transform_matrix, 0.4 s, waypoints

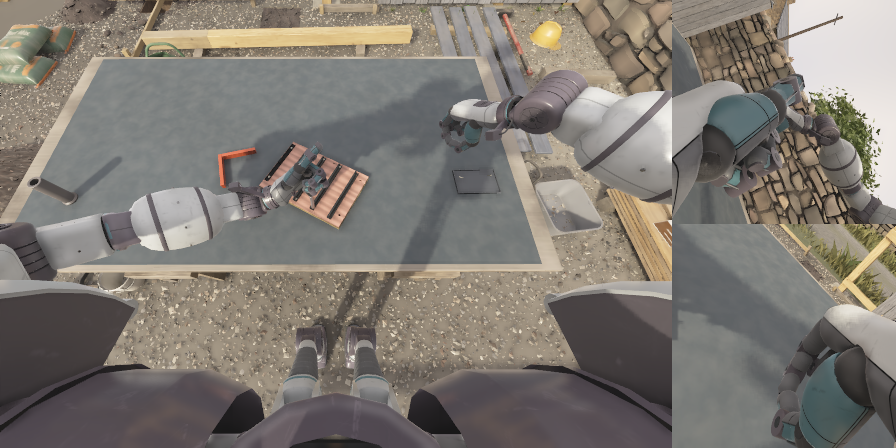R 602 -327 173, 0 0 -100, 91 42 0, 0, tips 25 50 133, 29 64 134, 9 56 79. L 430 13 218, -49 -82 31, -87 49 -8, 0, tips 84 -118 98, 32 -44 81, 7 -42 72. Base. Head 0 68. Camera 129 0 725, 38 0 -93, 0 -100 0
right matrix: -0.424 0.905 0.000 0.602 0.905 0.424 -0.003 -0.327 -0.003 -0.001 -1.000 0.173; gripper: 0.000; thumb: 0.025 0.050 0.133; index: 0.029 0.064 0.134; middle: 0.009 0.056 0.079
left matrix: 0.089 -0.868 -0.488 0.430 0.306 0.490 -0.816 0.013 0.948 -0.076 0.309 0.218; gripper: 0.000; thumb: 0.084 -0.118 0.098; index: 0.032 -0.044 0.081; middle: 0.007 -0.042 0.072
base: 0.000 0.000 0.000
head: 0.002 1.185

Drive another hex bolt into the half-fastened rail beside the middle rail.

right matrix: -0.424 0.906 0.000 0.603 0.906 0.424 -0.003 -0.327 -0.003 -0.001 -1.000 0.173; thumb: 0.026 0.053 0.131; index: 0.028 0.063 0.134; middle: 0.009 0.056 0.078
left matrix: 0.094 -0.868 -0.488 0.430 0.316 0.491 -0.812 0.013 0.944 -0.078 0.320 0.215; thumb: 0.083 -0.118 0.098; index: 0.032 -0.046 0.077; middle: 0.007 -0.046 0.070
